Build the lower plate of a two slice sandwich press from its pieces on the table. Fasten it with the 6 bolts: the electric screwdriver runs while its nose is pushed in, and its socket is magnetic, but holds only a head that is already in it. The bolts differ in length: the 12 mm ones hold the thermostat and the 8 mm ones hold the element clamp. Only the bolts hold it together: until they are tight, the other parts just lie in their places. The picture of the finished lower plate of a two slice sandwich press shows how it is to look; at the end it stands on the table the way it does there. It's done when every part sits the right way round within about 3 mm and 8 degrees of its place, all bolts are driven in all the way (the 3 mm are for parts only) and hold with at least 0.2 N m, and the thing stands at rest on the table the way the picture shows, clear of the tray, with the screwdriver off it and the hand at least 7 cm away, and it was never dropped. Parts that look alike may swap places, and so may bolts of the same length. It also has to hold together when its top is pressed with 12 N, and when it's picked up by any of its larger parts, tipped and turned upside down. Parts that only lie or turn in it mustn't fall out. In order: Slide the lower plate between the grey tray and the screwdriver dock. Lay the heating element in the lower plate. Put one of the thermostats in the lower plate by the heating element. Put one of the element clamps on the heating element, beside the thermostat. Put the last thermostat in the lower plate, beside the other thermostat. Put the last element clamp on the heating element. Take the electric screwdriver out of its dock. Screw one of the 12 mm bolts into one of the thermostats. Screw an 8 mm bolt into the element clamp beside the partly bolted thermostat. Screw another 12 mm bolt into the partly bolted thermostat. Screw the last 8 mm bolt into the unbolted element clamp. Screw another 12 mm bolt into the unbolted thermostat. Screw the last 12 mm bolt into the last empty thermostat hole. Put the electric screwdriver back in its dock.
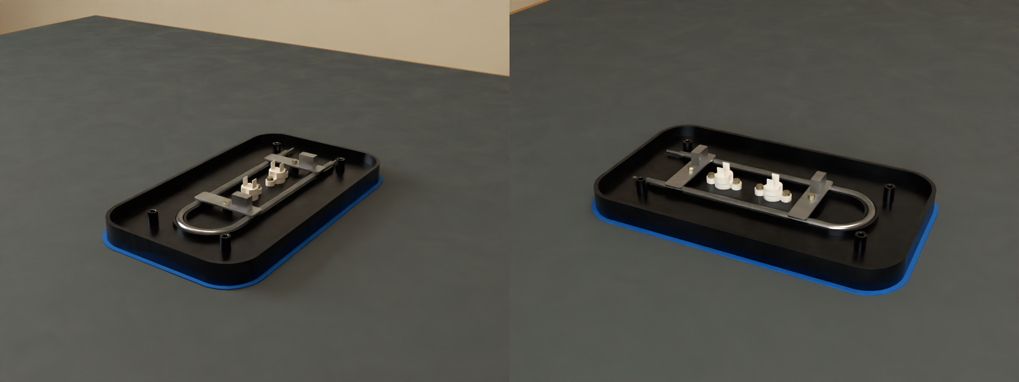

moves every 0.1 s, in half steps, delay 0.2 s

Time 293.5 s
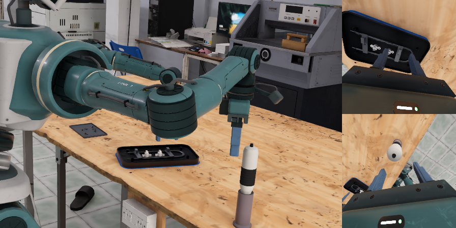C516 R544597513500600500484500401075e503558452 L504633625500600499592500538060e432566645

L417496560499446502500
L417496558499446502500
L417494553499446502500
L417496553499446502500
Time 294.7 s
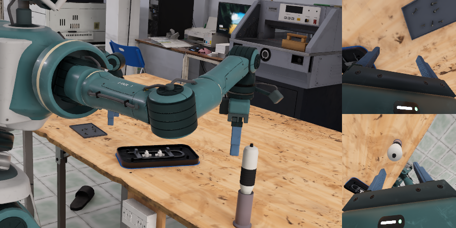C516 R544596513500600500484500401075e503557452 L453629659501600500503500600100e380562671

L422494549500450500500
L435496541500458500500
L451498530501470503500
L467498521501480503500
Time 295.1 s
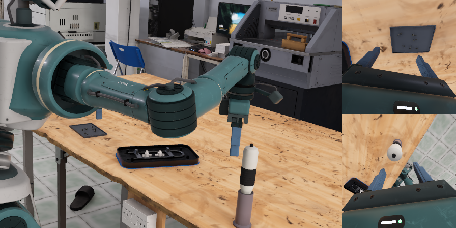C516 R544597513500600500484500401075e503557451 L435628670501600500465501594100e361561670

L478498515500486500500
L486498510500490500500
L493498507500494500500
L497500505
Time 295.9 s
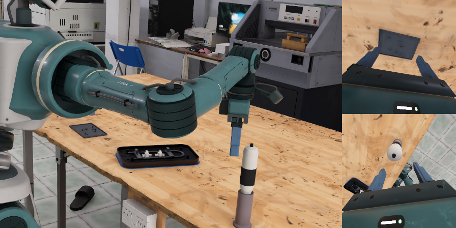C516 R544597513500600500484500401075e503557451 L426628676500600500447500585100e353561668

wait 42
R503504499500500500488 L501500498500502500460
R518516498 L503502492499518497460
R532528495 L507506486499538494460
R539536492 L510508478498558492460
R538538494500500500493 L511510472498570489460
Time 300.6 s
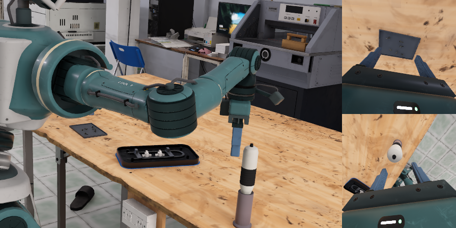C516 R546598513500600500484500401063e503558452 L427628676501600500451501587087e353561668

R527534496 L511510469499578487460e491498496
R516526498e504504505 L511512469500580486460
R510518499 L512514467500578486460e494500498
R507514500 L511520469502572487467
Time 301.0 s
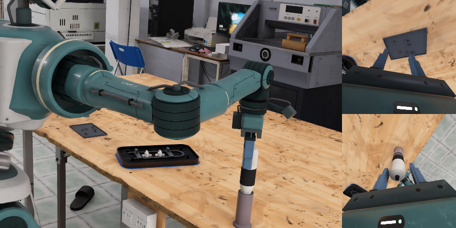C516 R553605512500600500484500401056e505558454 L429630670507600496497504600051e351562668

L510524478502556489500
L503540485500536493500
L502536494501518496500
L501528498
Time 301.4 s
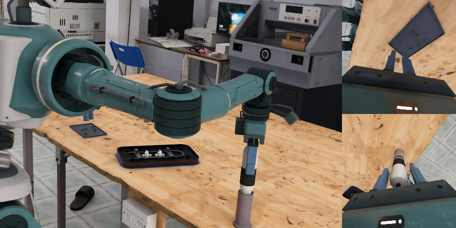C516 R555608512500600500484500401056e506558454 L431634664514599492546501589015e350563668

L499518497500500500500
L498512499
hold
L500504500
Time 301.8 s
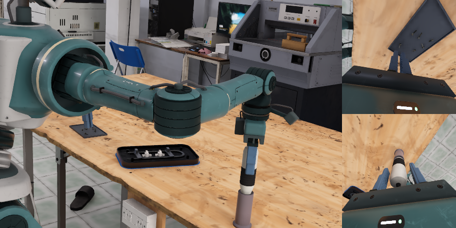C516 R555608512500600500484500401056e506558454 L431640663515598490553500585007e351565668

hold
L500500500
R500500500500500500460
R500500500500500500460
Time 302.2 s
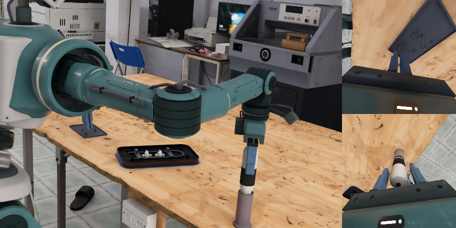C516 R555608512500600500484500401056e506558454 L431641663515598490553500585007e351565668

R500500500500500500460
R500500500500500500460
R500500500500500500463
hold
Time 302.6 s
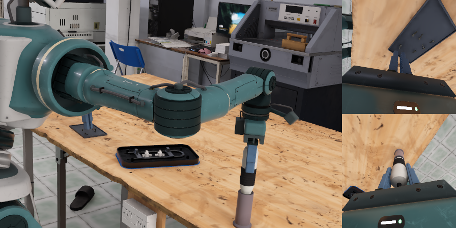C516 R555608512500600500484500401037e506558454 L431641663515598490553500585007e351565668

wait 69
L500502500
L500506500
L499510502
L499512502
L499512502
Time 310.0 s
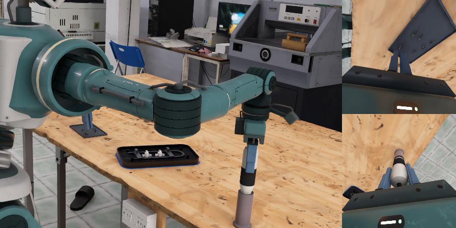C516 R555608512500600500484500401037e506558454 L431642663515598490553500585007e351565668

L500512500
L500510500
L500510500
L500510500
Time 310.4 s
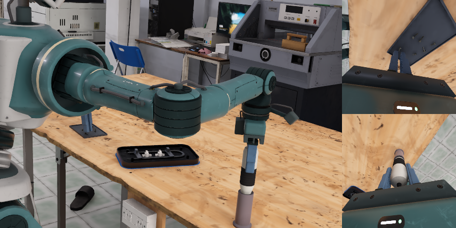C516 R555608512500600500484500401037e506558454 L431644664515598490553500585007e352566668

L500510500
L500508500
L500506500
L500504500
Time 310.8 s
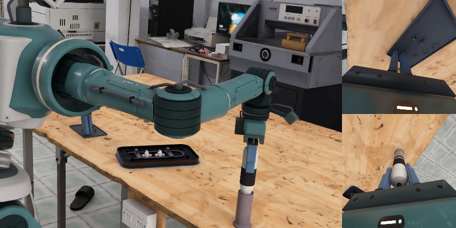C516 R555608512500600500484500401037e506558454 L431646664515598490553500585007e352567668

L500506500
L500500500
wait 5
L500500500500500500497
hold
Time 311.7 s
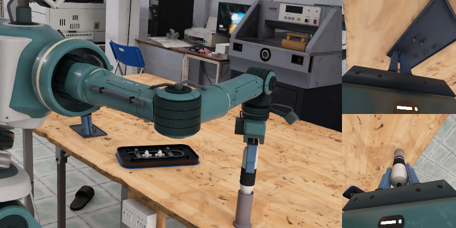C516 R555608512500600500484500401037e506558454 L431647664515598490553500585007e352567668

L500500500500500500497
hold
hold
L500500500500500500504
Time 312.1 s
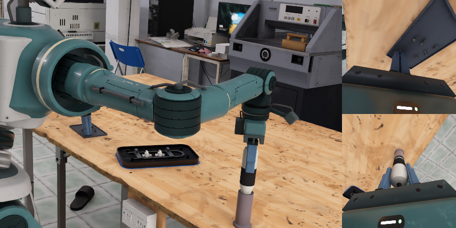C516 R555608512500600500484500401037e506558454 L431647664515598490553500585002e352567668

hold
hold
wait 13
R502490501 L500486500
R502476501 L498466499
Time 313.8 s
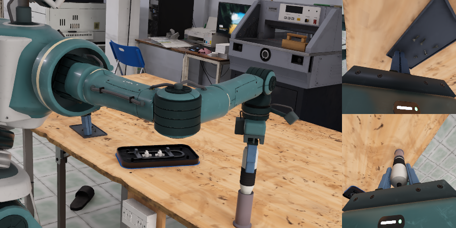C516 R555608512500600500484500401037e506558454 L431647664515598490553500585002e352567668

R501450503 L504446493502506497500
R501424503 L513438484503516492500
R501406503 L532446466507534483500
R502396501 L550468446513554473500
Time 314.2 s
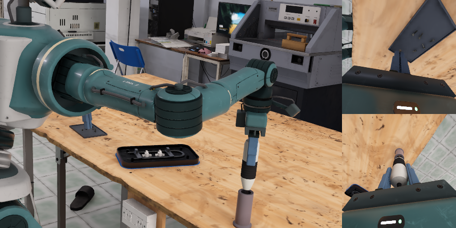C516 R555601512500600500484500401037e506558455 L431639663516598491555499583002e351565667

R497410508 L556486441515560469500
R489436517 L547496447515552474500
R481458526e514492519 L539500456513544477500
R475466534e512482515 L539500456515544477500
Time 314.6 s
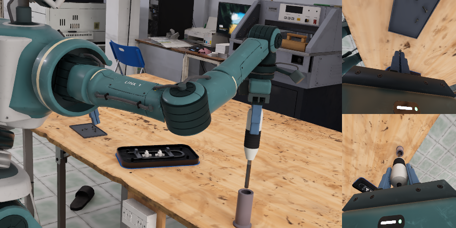C516 R554582513500600500484500401037e510558459 L441633653530595491580480557002e351565668

R462482554 L550502446520552473500
R448500576e520492528 L558504433528562465500
R441510586 L563506429533564464500
R440508587e526498544 L562502428537564462500
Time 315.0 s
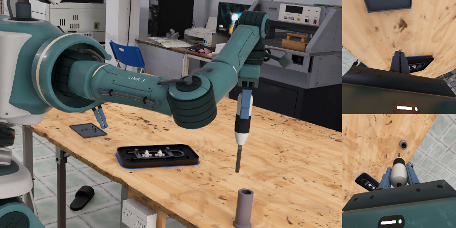C516 R548577522500600500484500401037e513555463 L451633642544589490588459522002e356566669

R443510587 L561500430540562461500e547538505
R445508588e529496558 L561498430542560461500
R445508588e525484560 L562496431547556461500e558546500
R442504589e523468560 L563492429551552459500
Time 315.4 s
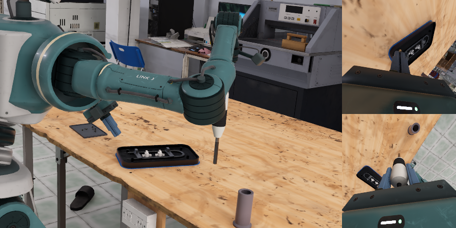C516 R536580541500600500484500401037e519556472 L464634627562578489572438469002e365571669

R438510586 L561498430552548460500
R439506589e520478575 L563492434555546460500
R438508586e514470576 L563496434560544460500
R440508587 L562498431561540461500e575538473
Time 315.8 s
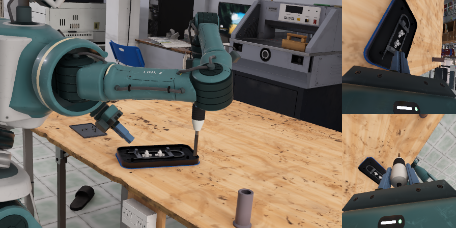C516 R523582559500600500484500401037e524552486 L478632612577562488534443425002e378581668

R442510589 L559498431561538461500
R446510586 L556498434560534463500
R453508572 L552502446548524471500
R462504554 L547504461532516480500
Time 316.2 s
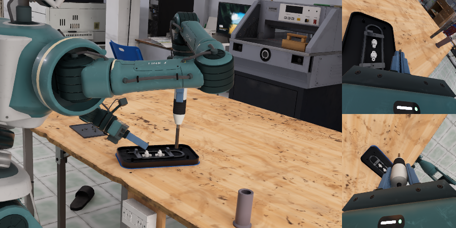C516 R511584578500600500484500401037e527548504 L491632598589544487497478402002e393589662

R474502536 L536506478517508489500
R482500524e495492526 L525508490506504494500
R488500518 L517506497
R491498513 L511504498
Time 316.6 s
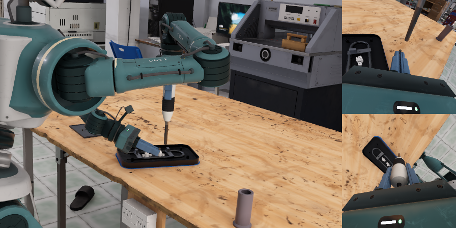C516 R504586588499600500484500401037e526547517 L500632590593535486485500401002e404593656

L506502499
hold
L500500500
hold
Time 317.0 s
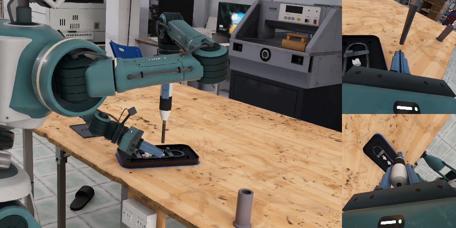C516 R502586591499600500484500401037e525546520 L502633590593535486485500401002e406594655

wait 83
R500502500
R501506498
R501510498
R501510498
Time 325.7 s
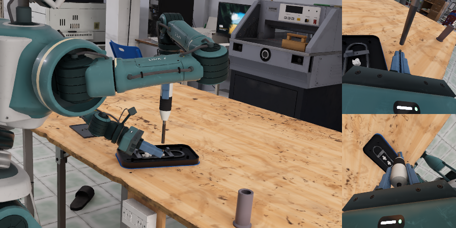C516 R502586590499600500484500401037e525547520 L502633590593535486485500401002e406594655

R499508497
R498508499
R498506499
R500506500
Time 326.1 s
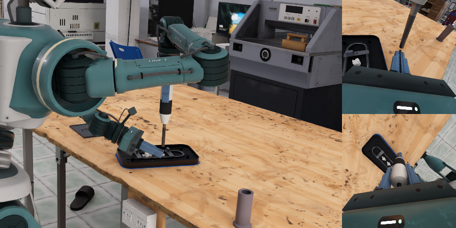C516 R502589590499600500484500401037e526548520 L502633590593535486485500401002e406594655

R500504500 L500498500
R499504502
R500502500
R500502500
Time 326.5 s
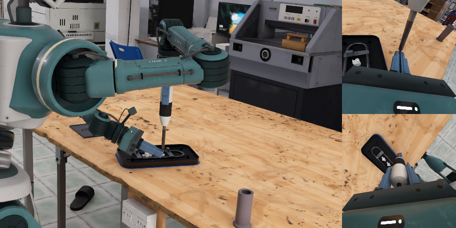C516 R502590590499600500484500401037e526549519 L502633590593535486485500401002e406594655

R500502500
R500504500
R500504500
R500496500
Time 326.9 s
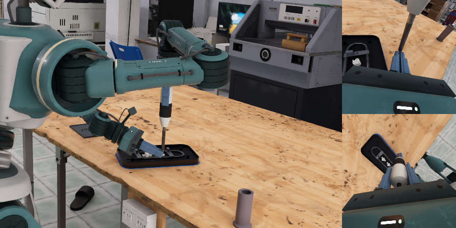C516 R502591590499600500484500401037e526549519 L502633590593535486485500401002e406594655

hold
hold
hold
hold
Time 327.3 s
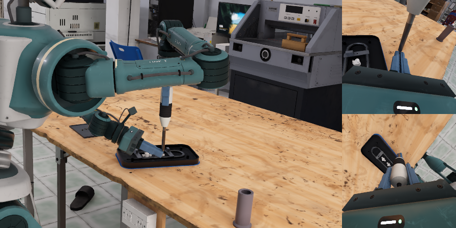C516 R502591590499600500484500401037e526549520 L502633590593535486485500401002e406594655

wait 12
R498500499
R497500498
R498500496
R501498496
R502500497500510500500
R503500499500526500500
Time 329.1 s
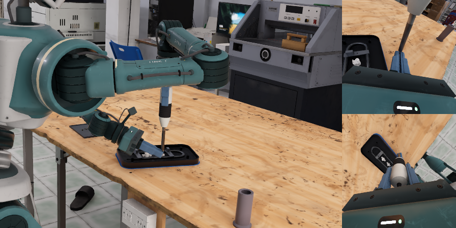C516 R502591590500600501484500401037e526549519 L502633590593535486485500401002e406594655

R503500502500536500500
R503498502500540500500
R499498502500540500500
R496500502500540500500
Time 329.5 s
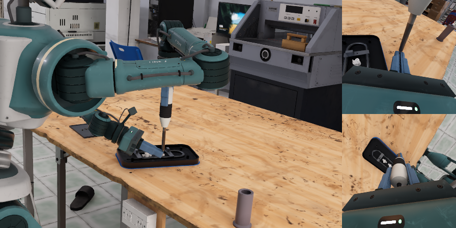C516 R503591590499600501469500405037e526549519 L502633590593535486485500401002e406594655

R497500501501540498500
R498498499503540499500
R499498497502530501500
hold
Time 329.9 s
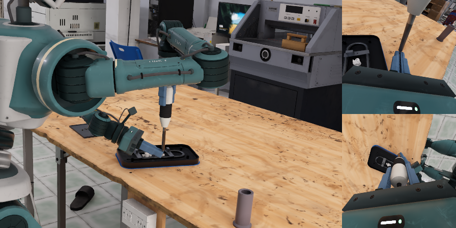C516 R502591590499600500443500418037e526549519 L502633590593535486485500401002e406594655

R500498500500504500500
hold
hold
R500496500e503534507
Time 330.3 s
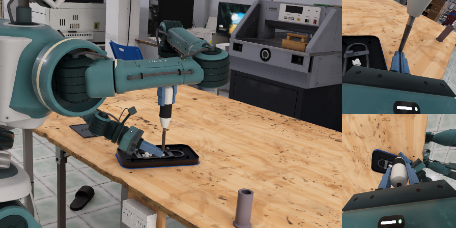C516 R502591589499600501432500426037e526549519 L502633590593535486485500401002e406594655

hold
hold
hold
hold
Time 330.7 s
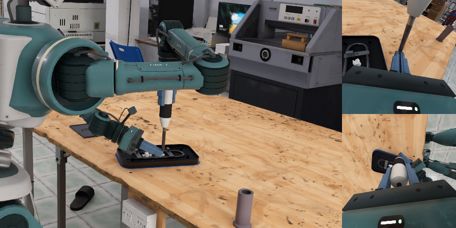C516 R502591589499600501432500427037e526553520 L502633590593535486485500401002e406594655

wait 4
L500502500500500500514
L500502500500500500507
hold
hold
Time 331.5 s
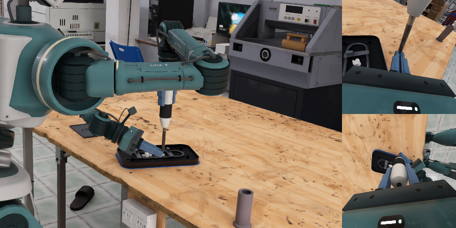C516 R502591589499600501432500427037e526553520 L502633590593535486485500401006e405594655

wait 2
R500494500
R500484500e498484499
R499476502
R499478502e497474498
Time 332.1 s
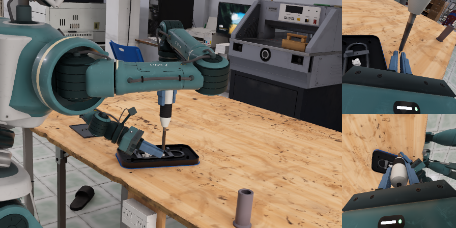C516 R502591589499600501432500427037e526553520 L502633590593535486485500401008e405594655

R499484502
hold
R502494501
hold
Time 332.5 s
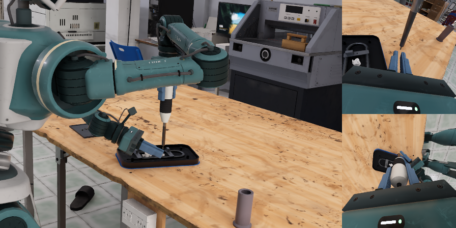C516 R502587590499600501432500427037e526549520 L502633590593535486485500401008e406595655

R500498500
hold
hold
hold
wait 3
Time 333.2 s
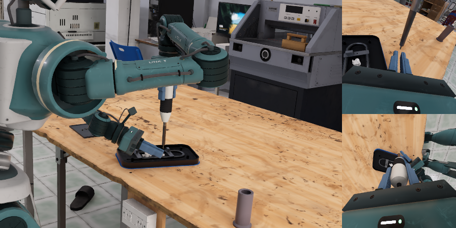C516 R502587590499600501432500427037e526548520 L502633590593535486485500401008e406595655

hold
hold
hold
hold
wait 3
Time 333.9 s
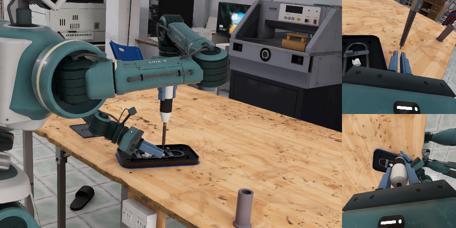C516 R502587590499600501432500427037e526548520 L502633590593535486485500401008e406595655

hold
hold
hold
hold
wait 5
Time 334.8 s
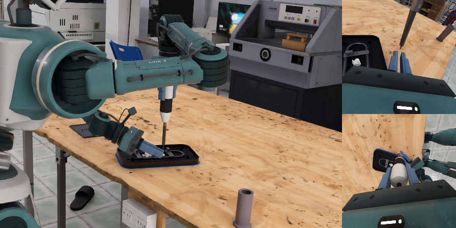C516 R502587590499600501432500427037e526548520 L502633590593535486485500401008e406595655

hold
hold
hold
hold
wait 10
